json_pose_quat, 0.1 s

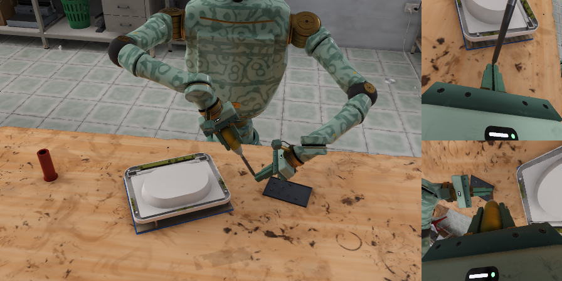R 514 28 209, 0 50 -87, 26 -84 -48, 33. L 512 116 77, 1 -73 -69, -100 0 -1, 2. Base. Camera 1470 75 937, -79 -10 -60, -12 99 0
{"right": {"position": [0.514, 0.028, 0.209], "rotation": [0.256, -0.958, -0.127, -0.033], "gripper": 0.033}, "left": {"position": [0.512, 0.116, 0.077], "rotation": [0.277, 0.649, -0.650, 0.282], "gripper": 0.002}, "base": [0.000, 0.000, 0.000]}

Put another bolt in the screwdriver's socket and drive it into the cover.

{"right": {"position": [0.514, 0.029, 0.207], "gripper": 0.000}, "left": {"gripper": 0.000}}
